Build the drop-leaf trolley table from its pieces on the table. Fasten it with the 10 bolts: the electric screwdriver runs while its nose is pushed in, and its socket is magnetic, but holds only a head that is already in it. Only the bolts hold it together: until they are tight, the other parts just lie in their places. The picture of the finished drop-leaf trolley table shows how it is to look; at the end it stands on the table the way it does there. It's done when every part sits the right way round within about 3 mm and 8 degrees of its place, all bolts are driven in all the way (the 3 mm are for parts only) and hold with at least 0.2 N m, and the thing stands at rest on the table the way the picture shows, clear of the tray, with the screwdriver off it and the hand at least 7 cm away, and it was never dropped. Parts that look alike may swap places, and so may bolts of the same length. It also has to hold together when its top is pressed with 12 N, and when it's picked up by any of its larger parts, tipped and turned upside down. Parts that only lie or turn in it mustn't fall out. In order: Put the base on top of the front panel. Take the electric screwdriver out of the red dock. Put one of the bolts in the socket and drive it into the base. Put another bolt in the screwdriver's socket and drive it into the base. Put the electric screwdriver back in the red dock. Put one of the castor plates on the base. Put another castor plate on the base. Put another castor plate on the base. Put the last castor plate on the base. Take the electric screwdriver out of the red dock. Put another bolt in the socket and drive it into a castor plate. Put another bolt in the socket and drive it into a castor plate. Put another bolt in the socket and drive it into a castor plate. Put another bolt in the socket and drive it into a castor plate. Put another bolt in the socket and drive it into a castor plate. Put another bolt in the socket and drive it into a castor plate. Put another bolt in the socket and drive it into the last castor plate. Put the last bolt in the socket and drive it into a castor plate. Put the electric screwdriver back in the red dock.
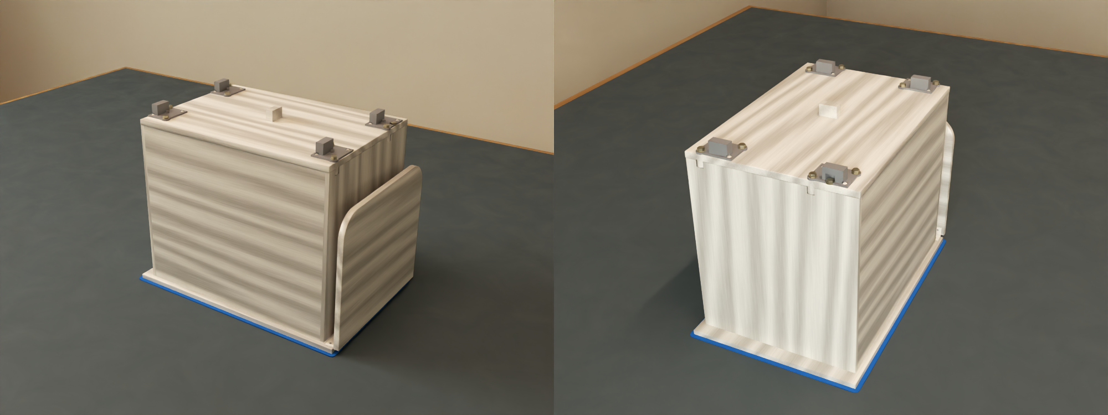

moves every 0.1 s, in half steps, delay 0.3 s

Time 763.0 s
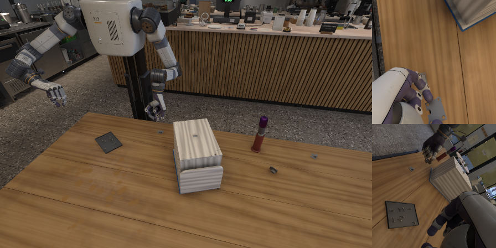C538 R348621444523594475597475498000t516535622i517552622m507543571r490540563l479540557e275586524 L451646451429559462436423499016t517474607i518431607m507455563r490457556l478458551e481621549

R529486472515532478500t499494503i498513504m500501504r500499503l500500502 L454478509497504538500
R532486473515532478500m499502504r500500504 L453478503495504539500t501490497e501496513
R530486474516530480500t499494502 L453478496494504537500e516494502
R532486473516530480500m500500502r500500502l500500502 L453478487497504538500
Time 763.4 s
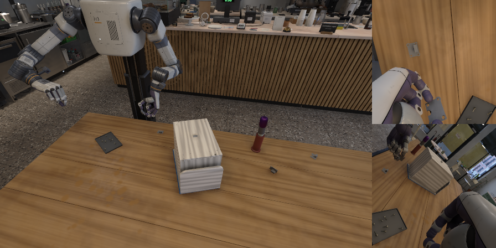C538 R354618438532593480590464474000t516537622i517551622m507544568r490540560l479540555e278589522 L440640454415538464458409503016t517475607i517432607m507455563r490457556l478458551e481619553

R531484471515532478500r500500502l500500502 L451476477497504538500t501490496e491510480
R531486471515532478500 L450476469494504537500e505508472
R530486474516530480500m500499501r500501501 L449476467494506537500
R533486475516530480500 L452478464497506538500
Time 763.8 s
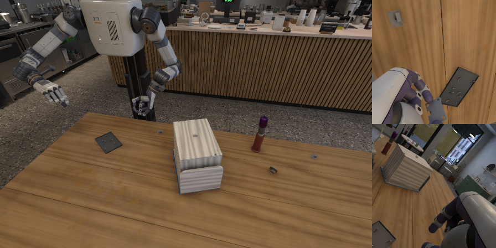C538 R361615433541590482576456452008t515531624i516563625m506545573r490540565l479539558e280591520 L430635453407513465484402506016t516475607i517432607m507455563r490457556l478458551e482620552

R533486475516532480500 L454478459497504538500e478518459
R533486475515532478500 L454478452496504536500e495514452
R530486474515532478500 L454478448494504537500
R530486474517530478500 L453476442496504536500e472520440
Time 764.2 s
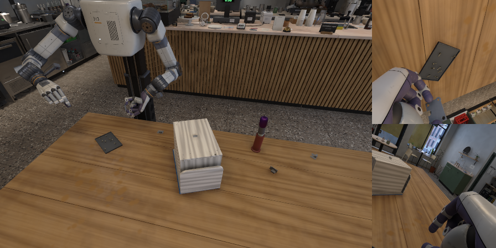C538 R368612428549585482557453432008t515531624i515563625m506544574r490540566l479540559e283593518 L420629446406487468510401509016t516475607i517432607m507455563r490457556l478458551e480623544

R530486474517530480500 L451474436497504538500e475516430
R530486474516532480500 L449476431496504536500e482512423
R533486475516532480500 L451478425496504536500e484508416
R533486475516530480500 L454480424496504536500i502508497e482504412
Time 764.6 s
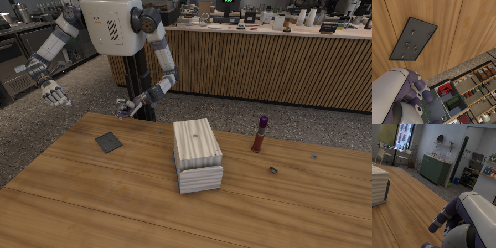C538 R374609422557579480534455417008t515531624i515563625m506544574r490540566l479540559e290600515 L411623435412462472536407512016t516475607i517432607m507455563r490457556l478458551e476626532

R531486476516530480500 L458480422495504535500e474500413
R526490478514526483500 L465484428497502529500e475496417
R519492483512522486500 L471486436498502525500e481492425
R512492488507516491500 L481492450500502520500e489490439
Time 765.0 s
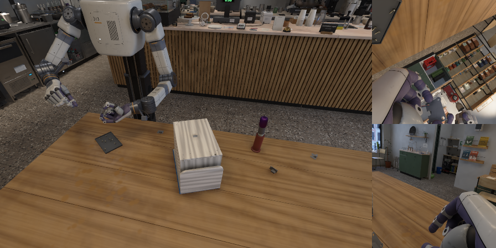C538 R381606417563574476509462408008t515531624i515563625m506544574r490540566l479540559e302609514 L401618421424440476559420513016t516475607i518432607m507455563r490457556l478458551e472627514

R511496495504510494500 L487494464499502513500t502490496
R506498498 L494496481499500507500
hold
hold
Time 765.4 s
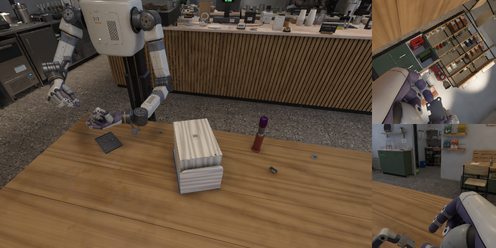C538 R384604414566569472493468405008t515531624i515563625m506544574r490540566l479540559e311613513 L396615409435427478572432513016t516475607i518432607m507455563r490457556l478458551e468625502

hold
hold
hold
hold
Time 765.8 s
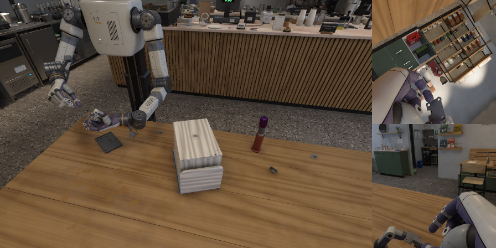C538 R385604413566569471492469405008t515531624i515563625m506544574r490540566l479540559e311614513 L396614407436426479573433513016t517474607i518432607m507455563r490457556l478458551e467625501

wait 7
Li500509496
Lt502490496
hold
hold
hold
hold
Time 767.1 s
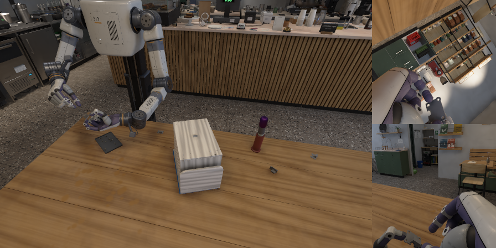C538 R385604413566569471492469405008t515531624i515563625m506544574r490540566l479540559e311614513 L396614407436426478573433513016t517475607i517432607m507455563r490457556l478458551e467625501

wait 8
Li501508497
hold
hold
hold
hold
hold
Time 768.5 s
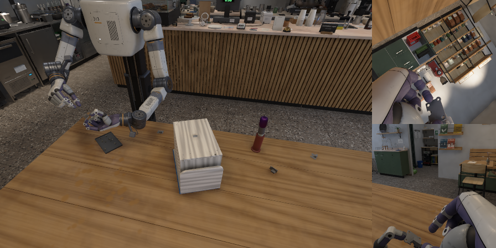C538 R385604413566569471492469405008t515531624i515563625m506544574r490540566l479540559e311614513 L396614407436426479573433513016t517475607i517432607m507455563r490457556l478458551e467625501

hold
hold
hold
hold
hold
hold
hold
hold
Lt501490496
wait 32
Rt500501500i500499500
R502502495503498501500t500503499i500496499
R504504490507494501500t500501500i500499500
R506506482513486501500
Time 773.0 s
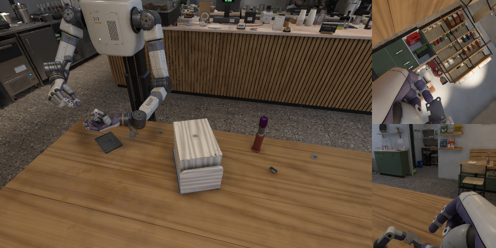C538 R385604413566569471492469405008t515531624i515563625m506544574r490540566l479540559e311614513 L396614407436426479573433513016t517474607i517432607m507455563r490457556l478458551e467625501

R508510477518482501500
R511516476522478501500i500501500
R517520478524476501500
R517518484522478500500
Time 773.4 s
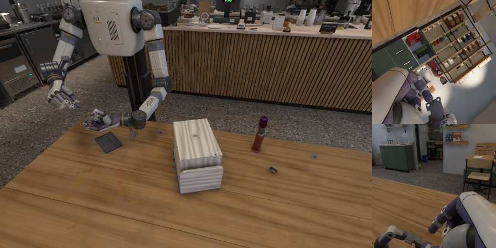C538 R386605411568572482500476403006t515532624i516562625m506544574r490540566l479540559e310609506 L396614407436426478573433513016t517474607i517432607m507455563r490457556l478458551e467625501

R515514489517482499500
R513514495511488500500
R514516496
R515518500
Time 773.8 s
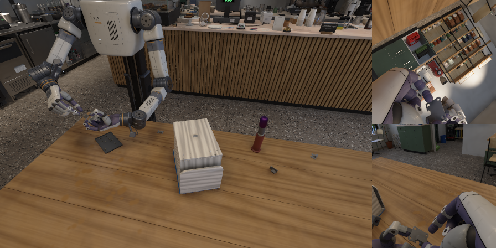C538 R389609408569573503514491401006t515531624i516562625m506544574r490540566l479540559e310603498 L396614407436426478573433513016t517474607i517432607m507455563r490457556l478458551e467625501

R516516502
R512512502
hold
hold
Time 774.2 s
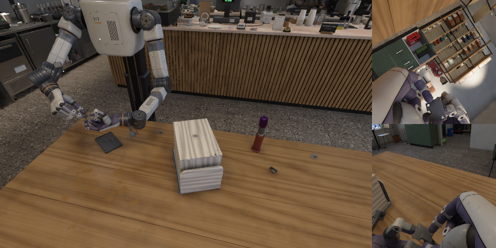C538 R392612408569573506517493402006t515531624i516562625m506544574r490540566l479540559e313603496 L396614407436426478573433513016t517474607i517432607m507455563r490457556l478458551e467625501

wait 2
Rt500501500i500499500
R500502500t500504499i500496499m500500499r500500499l500500499
R503504501t501506499i501494499m500500497r500500497l500500497
hold
R503502501m500500497r500500497
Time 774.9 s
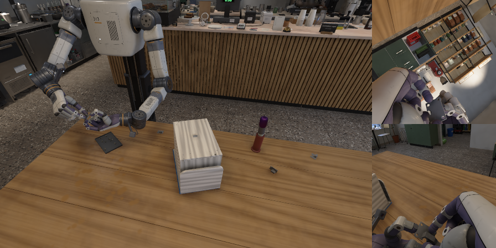C538 R393613408569573506517493402006t515532624i516561625m506544574r490540566l479540559e313604497 L396614407436426479573433513016t517474607i517432607m507455563r490457556l478458551e467625501

Rt500502500i500497499m500500497r500500497l501501498 L500500500
Rt500502500m500500497l501501498
Rt500503499i500496499m500500497r500500497l500501498
Rm500500497r500501498l500500498
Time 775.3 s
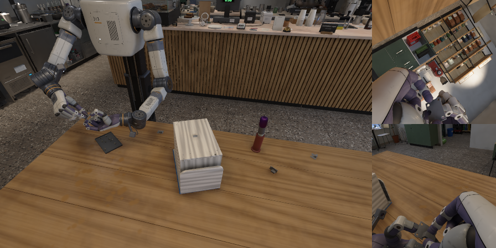C538 R393614408569573506517493402000t516537623i516558625m506544571r490540563l479540556e313604497 L396614407436426479573433513016t516474607i517432607m507455563r490457556l478458551e467625501

hold
Rm500500498r499501499l500500499
hold
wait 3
Lt501492497i501507497
